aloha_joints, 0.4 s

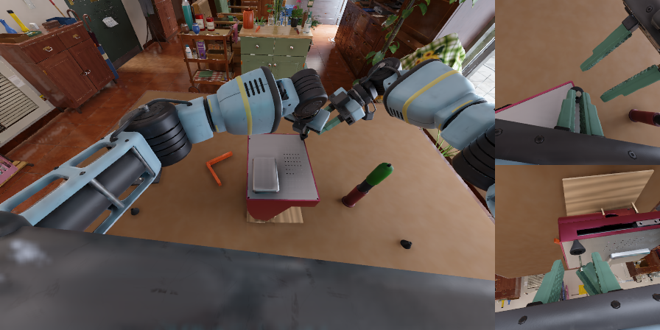R joints 108 26 -93 42 -44 85 87, 624 -179 241, -18 67 -72, -97 -25 0, 42. L joints 102 -4 -81 67 56 -71 43, 604 -137 242, 47 -27 -84, -50 -87 0, 8. Torso joints 456. Base. Camera 158 8 604, 60 6 -79, 11 -99 0
[1.783, -0.073, -1.405, 1.176, 0.983, -1.238, 0.746, 0.08, 1.879, 0.462, -1.631, 0.739, -0.767, 1.490, 1.527, 0.38, 0.456, 0.000, 0.000, 0.000]

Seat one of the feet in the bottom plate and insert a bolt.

[1.780, -0.074, -1.406, 1.172, 0.981, -1.233, 0.744, 0.06, 1.879, 0.462, -1.631, 0.739, -0.768, 1.490, 1.528, 0.38, 0.456, 0.000, 0.000, 0.000]
